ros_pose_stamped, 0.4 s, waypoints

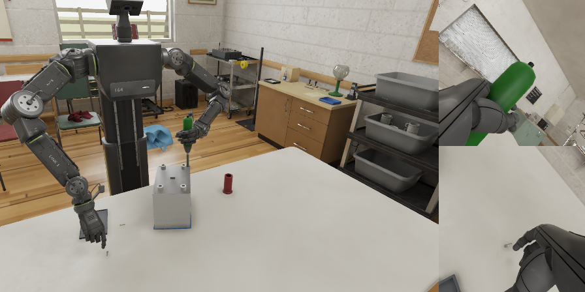R 498 -281 41, -17 -4 -98, 96 21 -17, 48, tips 13 -2 104, 12 80 104, 6 37 63, -8 34 55, -18 33 50. L 392 79 327, 12 -99 10, -96 -14 -24, 0, tips 14 -45 102, 17 -64 105, 4 -38 104, -10 -50 102, -23 -50 91. Base. Camera 1340 -369 791, -74 51 -44, 54 84 5
right_pose: {position: {x: 0.4981, y: -0.2813, z: 0.0409}, orientation: {x: -0.625, y: -0.776, z: 0.067, w: 0.055}}
right_gripper: {position: 0.0479}
right_thumb: {thumb_x: 0.0127, thumb_y: -0.0019, thumb_z: 0.1038}
right_index: {index_x: 0.0120, index_y: 0.0805, index_z: 0.1040}
right_middle: {middle_x: 0.0055, middle_y: 0.0366, middle_z: 0.0626}
right_ring: {ring_x: -0.0081, ring_y: 0.0338, ring_z: 0.0552}
right_little: {little_x: -0.0182, little_y: 0.0327, little_z: 0.0502}
left_pose: {position: {x: 0.3924, y: 0.0791, z: 0.3266}, orientation: {x: 0.444, y: -0.503, z: 0.611, w: 0.420}}
left_gripper: {position: 0.0000}
left_thumb: {thumb_x: 0.0137, thumb_y: -0.0453, thumb_z: 0.1017}
left_index: {index_x: 0.0172, index_y: -0.0645, index_z: 0.1048}
left_middle: {middle_x: 0.0037, middle_y: -0.0381, middle_z: 0.1043}
left_ring: {ring_x: -0.0103, ring_y: -0.0497, ring_z: 0.1024}
left_little: {little_x: -0.0234, little_y: -0.0502, little_z: 0.0912}
base: {forward: 0.0000, left: 0.0000, turn_left: 0.000}

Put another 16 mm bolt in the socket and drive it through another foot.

right_pose: {position: {x: 0.4971, y: -0.2820, z: 0.0297}, orientation: {x: -0.625, y: -0.776, z: 0.067, w: 0.055}}
right_gripper: {position: 0.0480}
right_thumb: {thumb_x: 0.0128, thumb_y: -0.0015, thumb_z: 0.1032}
right_index: {index_x: 0.0124, index_y: 0.0799, index_z: 0.1048}
right_middle: {middle_x: 0.0055, middle_y: 0.0366, middle_z: 0.0627}
right_little: {little_x: -0.0181, little_y: 0.0327, little_z: 0.0503}
left_pose: {position: {x: 0.3926, y: 0.0788, z: 0.3302}, orientation: {x: 0.444, y: -0.501, z: 0.612, w: 0.422}}
left_thumb: {thumb_x: 0.0127, thumb_y: -0.0707, thumb_z: 0.0870}
left_index: {index_x: 0.0174, index_y: -0.0573, index_z: 0.1046}
left_middle: {middle_x: 0.0045, middle_y: -0.0279, middle_z: 0.0991}
left_ring: {ring_x: -0.0103, ring_y: -0.0496, ring_z: 0.1024}
left_little: {little_x: -0.0227, little_y: -0.0494, little_z: 0.0909}
base: {forward: 0.0000, left: -0.0001, turn_left: 0.000}
